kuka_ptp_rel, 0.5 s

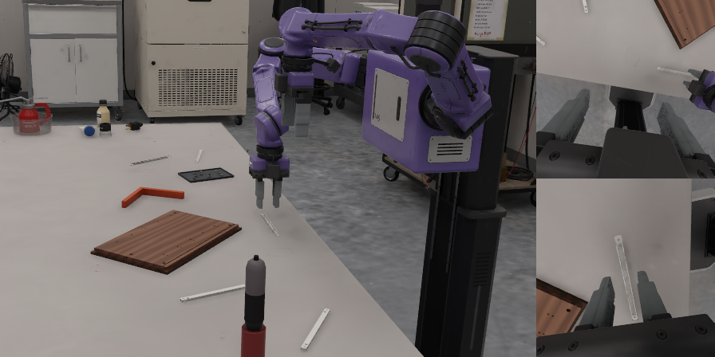R joints 99 37 63 118 -71 -81 13, 398 -103 52, 0 0 -100, -100 0 0, 33. L joints 137 41 66 115 93 103 -148, 406 124 309, 0 0 -100, 0 -100 0, 94. Torso joints 708. Base. Camera 872 1626 667, -25 -92 -29, -97 25 4

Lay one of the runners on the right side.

R: PTP_REL {A1 -1.57, A2 -0.63, A3 -0.78, A4 -0.99, A5 -2.12, A6 1.40, A7 -0.26}
R: GRIP(25.7)
